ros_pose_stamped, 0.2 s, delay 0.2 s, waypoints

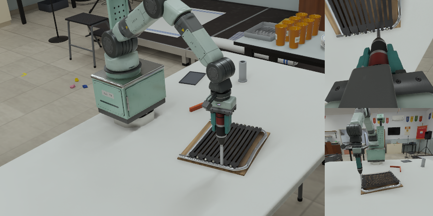R 559 -92 181, 0 0 -100, 97 25 -1, 37. Camera 1361 -1194 1006, -62 63 -47, 74 67 -8
pose: {position: {x: 0.5594, y: -0.0920, z: 0.1807}, orientation: {x: -0.613, y: -0.790, z: 0.003, w: 0.001}}
gripper: {position: 0.0368}

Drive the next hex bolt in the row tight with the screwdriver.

pose: {position: {x: 0.5595, y: -0.0924, z: 0.1864}, orientation: {x: -0.596, y: -0.803, z: 0.003, w: 0.001}}
gripper: {position: 0.0003}
